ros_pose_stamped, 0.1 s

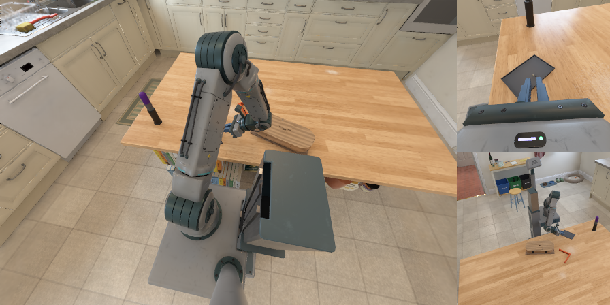R 57 -420 67, 83 -10 -55, -11 -99 1, 11. Base. Head -80 58. Camera -65 82 668, 9 -52 -85, -99 -17 0
pose: {position: {x: 0.0565, y: -0.4198, z: 0.0672}, orientation: {x: 0.878, y: -0.049, z: 0.476, w: 0.030}}
gripper: {position: 0.0109}
base: {forward: 0.0000, left: 0.0000, turn_left: 0.000}
head: {pan: -1.397, tilt: 1.014}

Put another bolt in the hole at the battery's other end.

pose: {position: {x: 0.0805, y: -0.4086, z: 0.0430}, orientation: {x: 0.851, y: -0.054, z: 0.522, w: 0.033}}
base: {forward: 0.0003, left: 0.0000, turn_left: 0.000}
head: {pan: -1.395, tilt: 1.014}
